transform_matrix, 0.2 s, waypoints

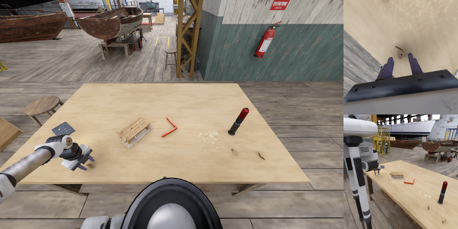R 492 460 38, 0 0 -100, 93 -37 0, 40. Base. Head 0 46. Camera 250 0 682, 69 0 -72, 0 -100 0
matrix: 0.374 0.927 -0.001 0.492 0.927 -0.374 -0.001 0.460 -0.002 -0.001 -1.000 0.038; gripper: 0.040
base: 0.000 0.000 0.000
head: -0.001 0.804

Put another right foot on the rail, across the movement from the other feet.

matrix: 0.374 0.927 -0.002 0.492 0.927 -0.374 -0.003 0.461 -0.003 -0.001 -1.000 0.024; gripper: 0.032
